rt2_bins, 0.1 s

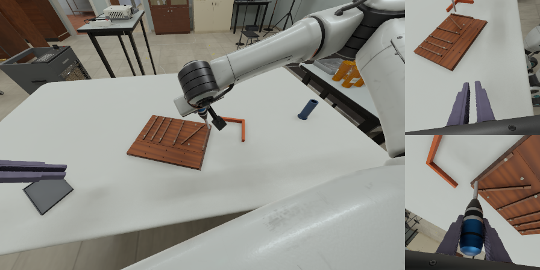R 525 -157 170, 63 -23 -74, 0 96 -29, 38. L 433 295 134, 11 -66 -74, -99 -7 -8, 12. Base. Head -20 50. Camera 143 -26 492, 60 -22 -77, -34 -94 0

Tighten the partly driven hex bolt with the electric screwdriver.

0 119 129 131 139 131 122 200 128 128 128 128 128 128 232 128 128 128 128 128
